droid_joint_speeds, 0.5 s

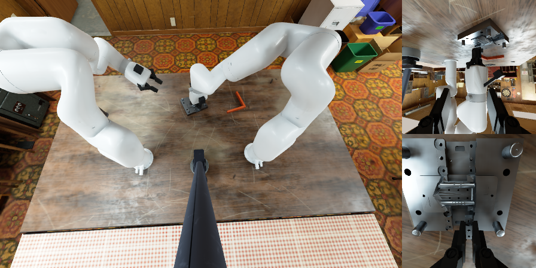R joints 31 12 13 133 -5 34 -154, 378 -14 60, 0 1 -100, 38 -92 0, 9. L joints 28 11 -41 125 52 93 34, 429 219 190, -30 -81 -51, 94 -34 0, 52. Camera -104 -3 782, 36 -2 -93, -5 -100 0

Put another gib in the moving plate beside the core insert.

[-0.01, 0.06, -0.01, -0.01, -0.03, -0.04, 0.00, 1.00, 0.00, 0.00, 0.00, 0.00, 0.00, 0.00, 0.00, 0.42]
